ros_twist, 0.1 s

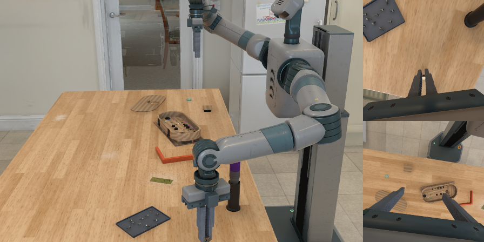R 428 -298 1114, 0 0 -100, 0 100 0, 128. L 469 735 800, 1 0 -100, -93 -38 -1, 11. Base. Camera 562 1777 1562, -3 -93 -36, -100 3 -1

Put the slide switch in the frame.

right_twist: {linear: {x: 0.000, y: 0.000, z: 0.000}, angular: {x: 0.00, y: 0.00, z: 0.00}}
right_gripper: {position: 0.128}
left_twist: {linear: {x: 0.017, y: -0.164, z: 0.068}, angular: {x: -0.09, y: -0.05, z: -0.65}}
left_gripper: {position: 0.007}
cmd_vel: {linear: {x: 0.000, y: 0.000}, angular: {z: 0.00}}
